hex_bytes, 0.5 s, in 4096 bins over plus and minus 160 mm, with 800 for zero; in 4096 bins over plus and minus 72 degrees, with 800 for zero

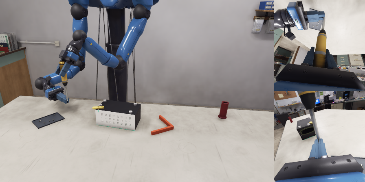R -397 507 1038, 82 24 -52, -54 0 -84, 3. L -400 337 1017, -42 78 -47, 75 0 -67, 34. Base. Camera 609, 1 39 92, 100 -1 0

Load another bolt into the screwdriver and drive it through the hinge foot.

7E080682880995C807F24800800800800800800BDF800800800
